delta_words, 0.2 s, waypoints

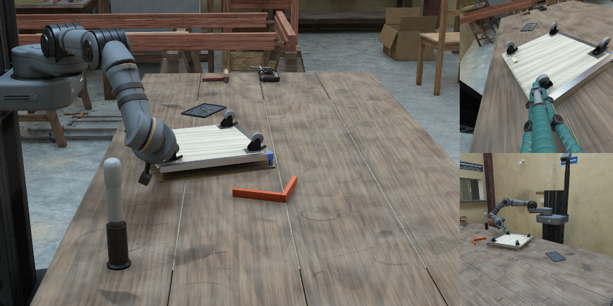R -171 574 1668, 5 44 89, 88 -45 17, 9. Base. Camera 649, 0 33 94, 100 1 0

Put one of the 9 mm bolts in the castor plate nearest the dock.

R right 1 down 2 near 1 tipaway 0 close 2
